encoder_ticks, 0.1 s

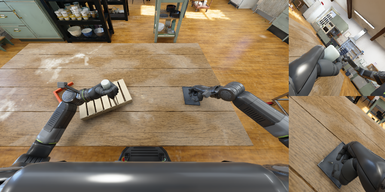R joints 16 67 -26 113 62 -51 20, 426 -308 785, -8 16 -98, 96 26 -3, 2, tips 17 34 106, 18 60 108, 7 43 74, -10 40 66, -21 39 59. L joints 6 40 -9 113 133 -60 7, 332 115 977, -50 -87 7, -86 48 -15, 0, tips 35 -63 103, 20 -37 69, 5 -35 69, -9 -31 64, -22 -30 62. Torso joints 251. Base. Head 0 53. Camera 101 -1 1325, 53 0 -85, 0 -100 0
2234,2812,1752,3338,2757,1462,2279,2,17,34,106,18,60,108,7,43,74,-10,40,66,-21,39,59,2118,2505,1946,3337,3564,1368,2124,0,35,-63,103,20,-37,69,5,-35,69,-9,-31,64,-22,-30,62,251,0,0,2048,2049,2655

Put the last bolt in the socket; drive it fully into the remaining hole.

2235,2812,1752,3338,2757,1462,2279,3,18,34,106,18,60,108,7,43,73,-10,40,66,-21,39,59,2104,2502,1954,3349,3556,1364,2099,0,34,-65,102,20,-46,56,5,-46,60,-10,-43,54,-22,-41,47,251,0,0,2048,2049,2655
